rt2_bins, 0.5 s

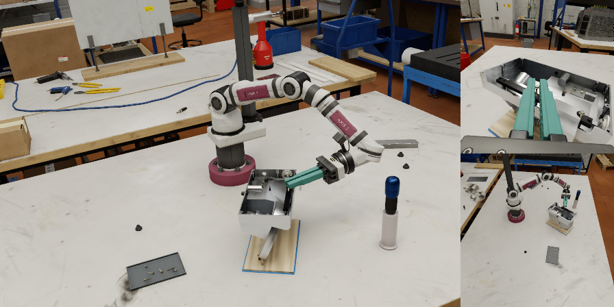R 451 3 194, -5 -99 -13, -100 5 0, 6. Camera 1382 -471 818, -85 29 -45, 37 92 -10

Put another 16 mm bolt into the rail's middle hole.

0 128 128 126 128 128 128 255
